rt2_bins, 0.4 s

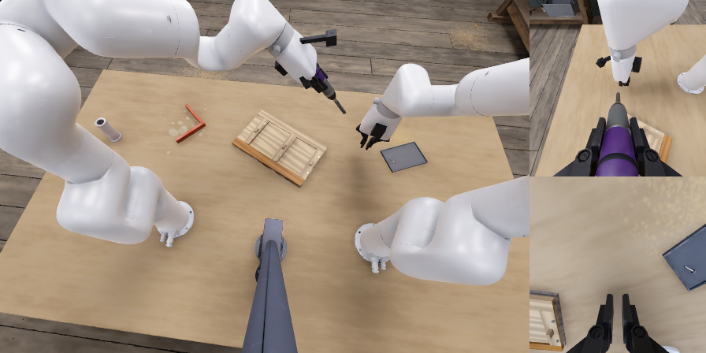R 396 -300 79, -13 5 -99, -32 -95 0, 11. L 429 -80 302, 0 -73 -69, -100 0 0, 29. Camera -100 7 785, 41 5 -91, 12 -99 0

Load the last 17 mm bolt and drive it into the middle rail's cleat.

0 126 111 127 128 129 38 223 147 95 140 117 129 128 255
